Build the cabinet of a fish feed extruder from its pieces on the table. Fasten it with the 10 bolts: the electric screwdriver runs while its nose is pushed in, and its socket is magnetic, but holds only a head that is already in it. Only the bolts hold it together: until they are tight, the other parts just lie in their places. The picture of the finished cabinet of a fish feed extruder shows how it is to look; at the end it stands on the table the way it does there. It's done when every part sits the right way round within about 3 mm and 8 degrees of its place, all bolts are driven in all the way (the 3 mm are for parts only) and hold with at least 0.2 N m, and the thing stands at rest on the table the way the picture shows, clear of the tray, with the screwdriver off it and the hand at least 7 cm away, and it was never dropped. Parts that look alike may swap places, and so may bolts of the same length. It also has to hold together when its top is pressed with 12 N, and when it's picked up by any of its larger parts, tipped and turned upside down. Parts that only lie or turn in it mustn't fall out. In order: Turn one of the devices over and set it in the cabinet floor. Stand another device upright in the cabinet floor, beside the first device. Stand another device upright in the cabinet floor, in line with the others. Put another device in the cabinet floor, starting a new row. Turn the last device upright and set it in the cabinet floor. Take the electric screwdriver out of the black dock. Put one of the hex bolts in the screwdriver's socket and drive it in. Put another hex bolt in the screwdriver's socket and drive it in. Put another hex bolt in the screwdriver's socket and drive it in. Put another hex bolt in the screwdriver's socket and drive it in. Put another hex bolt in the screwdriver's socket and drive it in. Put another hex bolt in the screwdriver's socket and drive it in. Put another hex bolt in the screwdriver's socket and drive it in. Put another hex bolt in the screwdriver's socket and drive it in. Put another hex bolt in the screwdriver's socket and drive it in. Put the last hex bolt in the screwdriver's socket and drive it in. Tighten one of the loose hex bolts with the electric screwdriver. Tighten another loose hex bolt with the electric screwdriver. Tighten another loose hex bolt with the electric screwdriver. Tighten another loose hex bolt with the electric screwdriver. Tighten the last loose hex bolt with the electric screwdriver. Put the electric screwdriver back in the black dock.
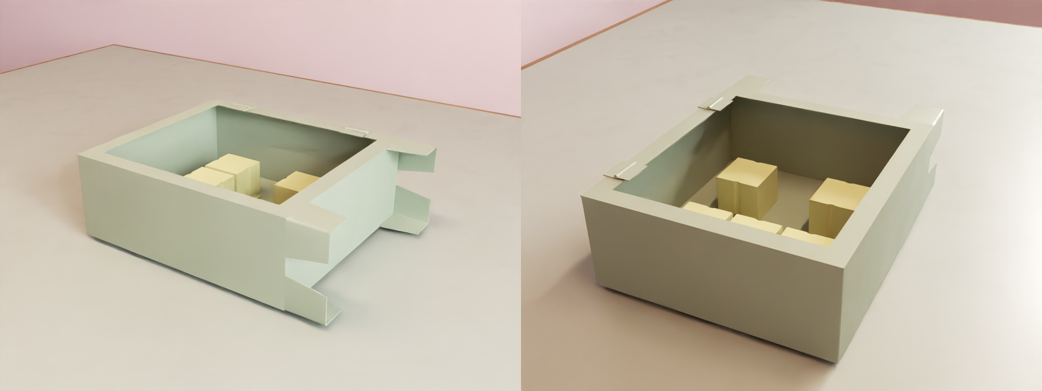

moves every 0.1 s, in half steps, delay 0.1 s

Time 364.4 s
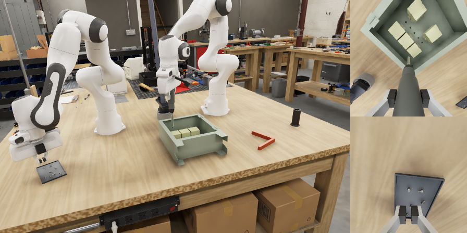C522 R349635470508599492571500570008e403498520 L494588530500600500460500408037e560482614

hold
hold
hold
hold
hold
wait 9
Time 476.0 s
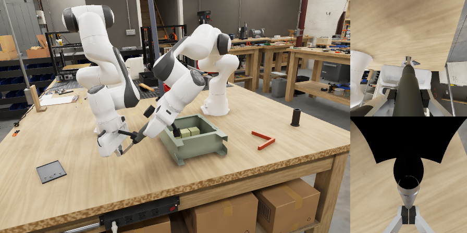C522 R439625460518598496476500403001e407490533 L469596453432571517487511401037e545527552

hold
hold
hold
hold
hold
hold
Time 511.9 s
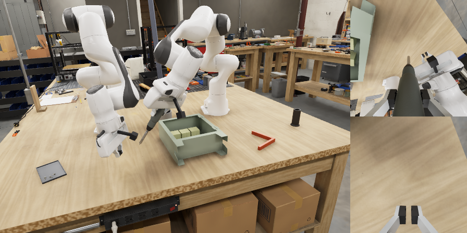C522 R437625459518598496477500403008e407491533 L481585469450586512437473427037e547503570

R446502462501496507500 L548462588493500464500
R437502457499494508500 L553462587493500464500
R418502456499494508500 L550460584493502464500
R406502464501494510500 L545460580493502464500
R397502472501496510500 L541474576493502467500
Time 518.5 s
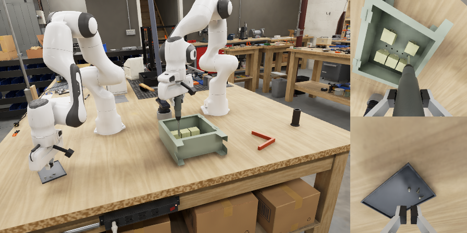C522 R362636459489599501496500400006e391496524 L502589506500600500430500429037e556485598

R499512498 L500528500
R499524498 L499532498
R499530498 L503534497
R499528498 L505532496
R497520500 L504526499
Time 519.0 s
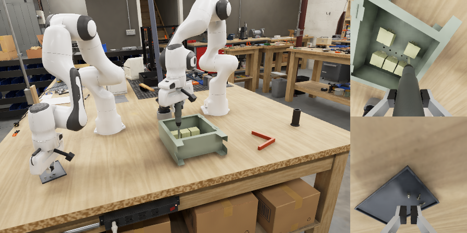C522 R362641459489599501496500400006e390498520 L502597505500600500430500429037e554487595

R498514501 L500518500
R500506500 L501512502
R501506502 L501506502
R501504502 L500502500
R501504502 L497500500
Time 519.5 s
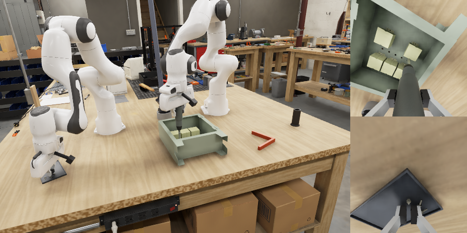C522 R362644459489599501496500400006e390501517 L502601505500600500430500429037e552488593

R500504500 L497498497
R499504498 L499498496
L503500500
R499502498 L504500502
L501500504
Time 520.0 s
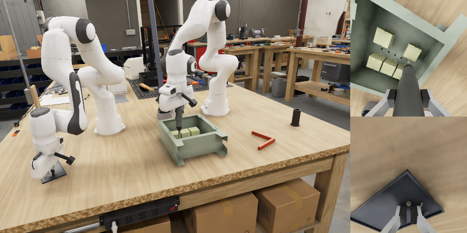C522 R361645459489599501496500400006e390501517 L502602505500600500430500429037e552488592

L497500503
hold
R500500500500500500494 L500500497
L500502497501500502500
hold
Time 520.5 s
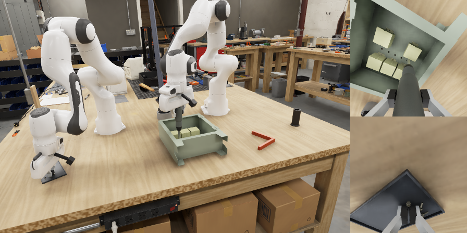C522 R361645459489599501496500400002e389502516 L502602505500600500430500429037e552488592

L500500500
hold
hold
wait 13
R501492502 L500502500
R503482500 L500504500
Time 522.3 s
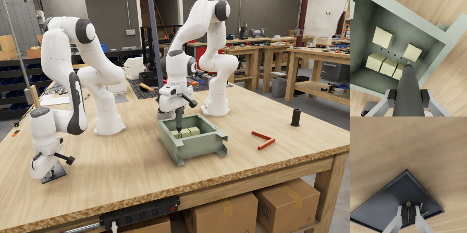C522 R361645459489599501496500400002e389501516 L502603505500600500430500429037e552488592

R505464496 L500506500
R511454491500500497500 L500508500
R532456470498504491500 L501508502
R558470454497508487500
R580482445498510486500 L501508502
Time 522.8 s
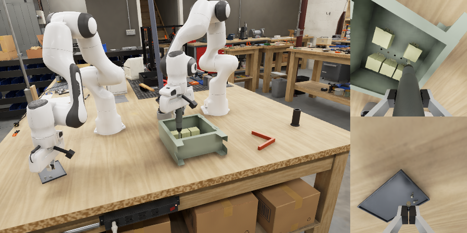C522 R366635455493600500494499400002e390496523 L502603505500600501430500429037e552489592

R589486450497512484500
R598490467497510484500 L500508500
R602488481498508486500
R609484489497508487500
R611484492497508487500 L500508500
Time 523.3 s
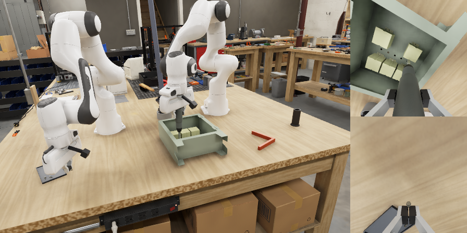C522 R391632446506600498484499401002e394496523 L502604505500600501430500429037e552489591

R609490499498506486500
R605492506499504483500
R605490516497504481500
R603488528496504480500e516490515 L498506501
R596488545495502475500
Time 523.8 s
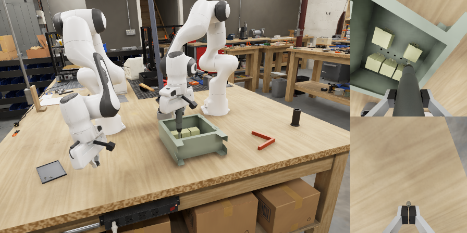C522 R420628447520598495478499402002e399495525 L502604505500600501430501429037e551489591

R582488553495502473500
R564490548496502474500
R551494535499500480500
R532496522500500487500
R517498514501500492500
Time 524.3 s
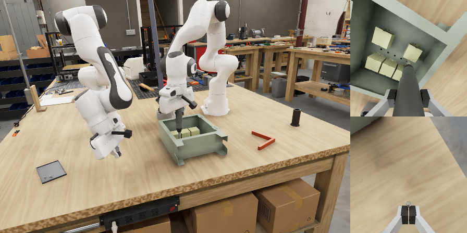C522 R438626459539592490477499403002e400492529 L502604505500600501430501429037e551489591

L500502500
L500500500
L500498500
hold
L500498500
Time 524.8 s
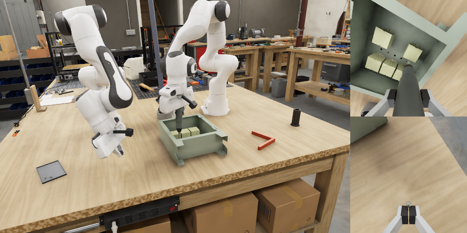C522 R440626460541591490476500403002e399492529 L502604505500600501430501429037e551489591

hold
hold
hold
hold
hold
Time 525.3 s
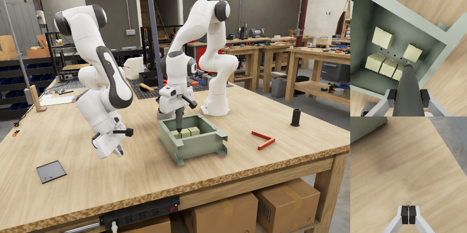C522 R440626460541591490476500403002e399492529 L502604505500600501430500429037e552489591

hold
hold
hold
hold
hold
hold
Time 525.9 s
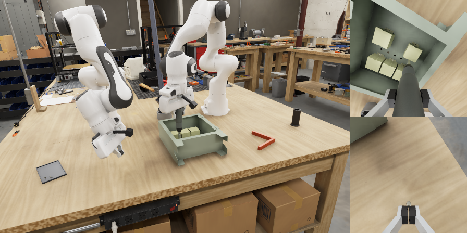C522 R440626460541591490476500403002e399492529 L502604505500600501430500429037e552489591

hold
hold
hold
hold
hold
hold
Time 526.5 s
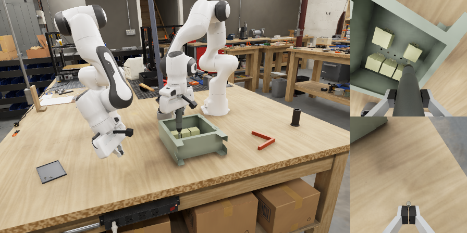C522 R440626460541591490476500403002e399492529 L502604505500600501430500429037e552489591

hold
hold
hold
hold
hold
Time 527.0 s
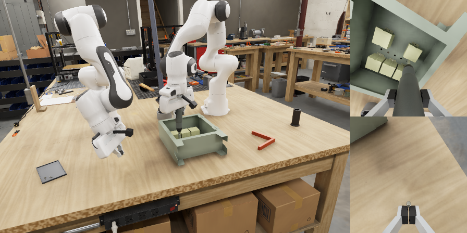C522 R440626460541591490476500403002e399492529 L502604505500600501430501429037e552489591

hold
hold
hold
hold
hold
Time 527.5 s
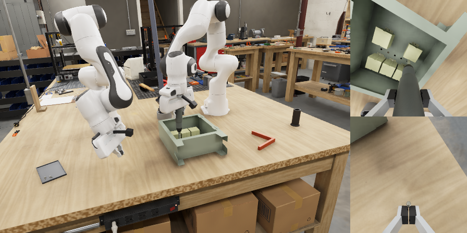C522 R440626460541591490476500403002e399492529 L502604505500600501430501429037e552489591

L500498500498500501500
hold
hold
hold
hold
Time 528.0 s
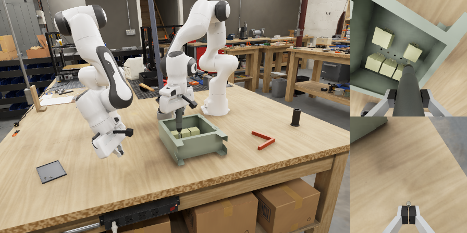C522 R440626460541591490476500403002e399492529 L502604505500600501430500429037e552489592

hold
hold
hold
hold
hold
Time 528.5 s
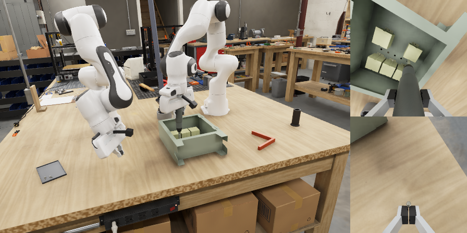C522 R440626460541591490476500403002e399492529 L502604505500600501430500429037e552489592

hold
hold
hold
hold
hold
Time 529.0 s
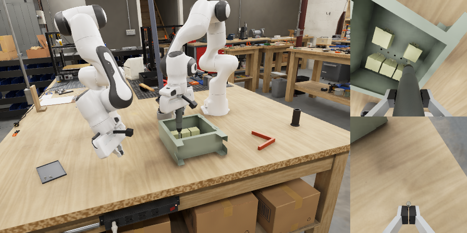C522 R440626460541591490476500403002e399492529 L502604505500600501430500429037e552489592

L500496500
L500490500
L501478502
L501458502
L501444502
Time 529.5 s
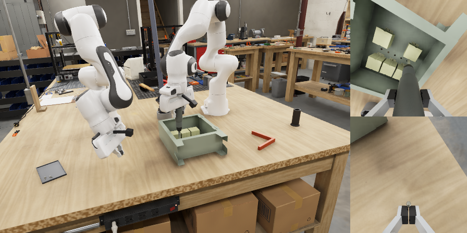C522 R440626460541591490476500403002e399492529 L502602505499600500430500429037e552488593

L500428500
L500416500
L499406498
L495410488501498504500
L486426465504494515500
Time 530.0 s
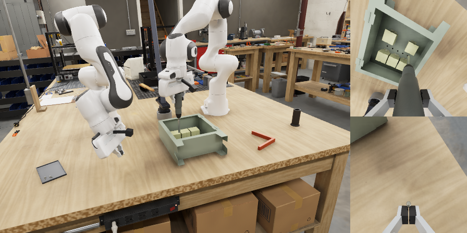C522 R440626460541591490476500403002e399492529 L502583505499600500430499429037e558485601

L476454441508492525500
L466490424510490531500
L462516412510488533500e461534426
L462528406511486535500
L461526407513486536500
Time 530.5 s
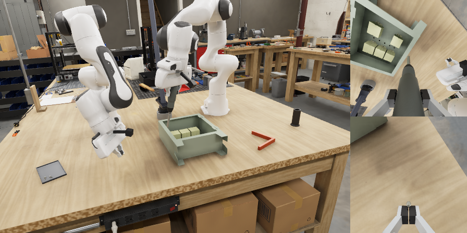C522 R440626460541591490476500403002e399492529 L495574490478597506436491424037e554488591

L460524410513486536500
L460522410513486536500
L462522409513488536500
L465526412514488535500
L464528420514488532500
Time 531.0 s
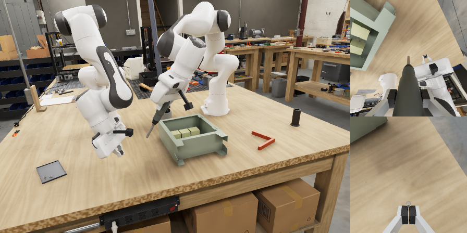C522 R440626460541591490476500403002e399492529 L485580466448584513450482415037e548504569

L466528435512490529500
L467530458507494520500
L471530478505496512500
L476522494
L486512499
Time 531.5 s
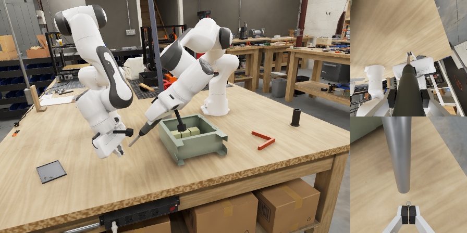C522 R440626460541591490476500403002e399492529 L476587452431571517459482411037e547522554

L493504501
hold
hold
hold
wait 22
L500500500503498500500
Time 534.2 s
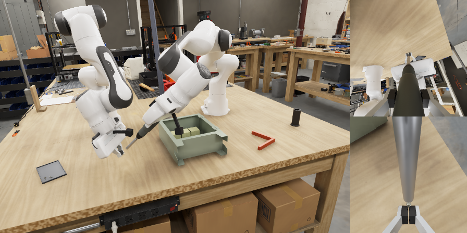C522 R440626460541591490476500403002e399492529 L474589452431570517460482410037e546523554

L497504500509492498500
L493510501516484497500
L488514505525474495500
L488516505529470494500
L488516502526474494500
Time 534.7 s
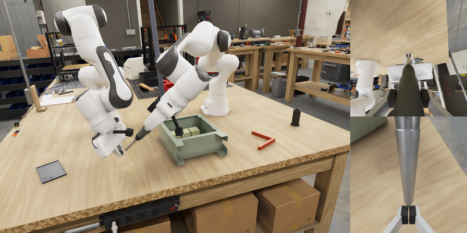C522 R440626460541591490476500403002e399492529 L472592452431570516473496404037e545524554

L492514499517482496500
R500498500 L493508501509490498500
L496504501
L497500500
L499500498
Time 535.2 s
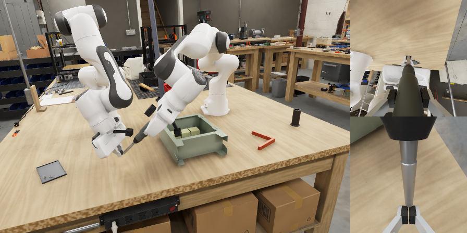C522 R440626460541591490476500403002e399492530 L470595453431571516485508401037e543526553

L502502499501500502500
hold
L503502503
L498498507
L495496504
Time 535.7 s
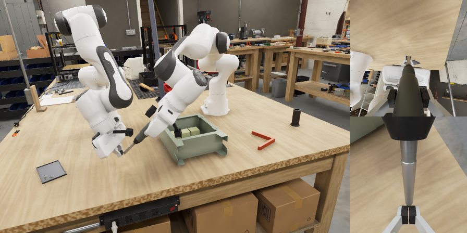C522 R440626460541591490476500403002e399492530 L471595453431570516485508401037e543526553

L493496498
L498500494
hold
R501498502 L503504500
L501502504
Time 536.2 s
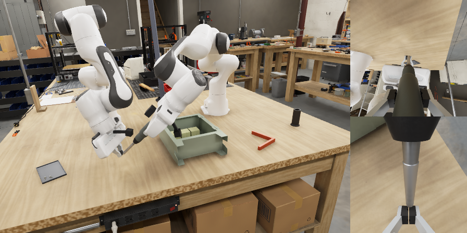C522 R440626460541591490476500403002e399492530 L470595452431570517485508402037e543526553

L498500504
L494498502
L494500500
L497502497504496499500
L497504497513486497500
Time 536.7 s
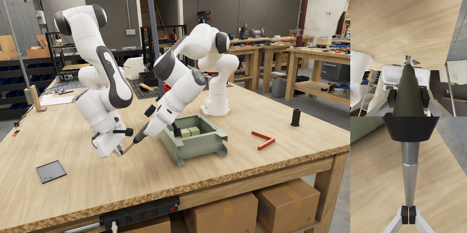C522 R439626460541591490476500403002e399492530 L470595452431571517485509401037e543526553

L496502501520478496500
L495502504522476495500
L495502504522478495500
L494502502520480496500e487502503
L494502502516484497500
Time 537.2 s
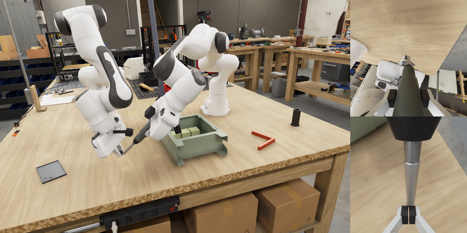C522 R439626460541591490476500403002e399492530 L470595452431571516505526404037e543526553

R502498499 L494502502509492498500
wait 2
L495502504
hold
L497500503
L501496502
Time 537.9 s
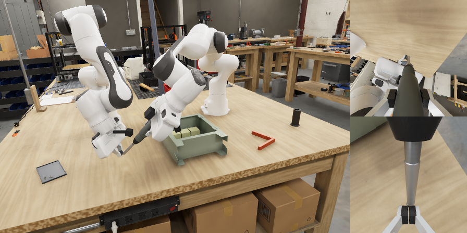C522 R439626460541591490476500403002e399492530 L470595452431571516511531406037e541526554

L507492502497504503500
L510486499485514504500
L513484497477524507500
L513484497472530508500
L512486498470532507500
